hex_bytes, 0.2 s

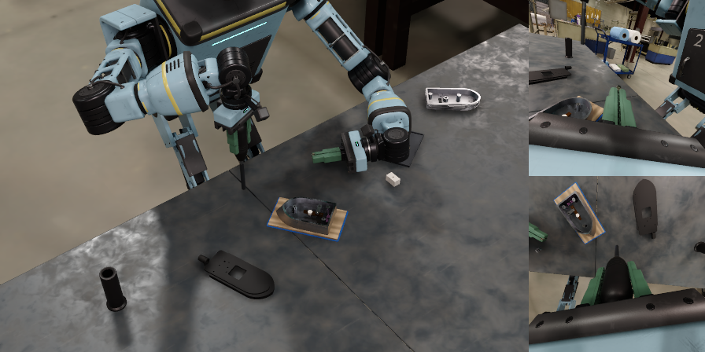R -101 1099 1269, 0 100 0, -57 0 -82, 35. L 84 1275 1405, -99 8 -10, -10 0 100, 2. Base. Camera 2164, -3 69 72, 100 4 0

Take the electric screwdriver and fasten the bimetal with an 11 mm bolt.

8B45FD7E67F68027F2FFF800800800800800800FFF800800800
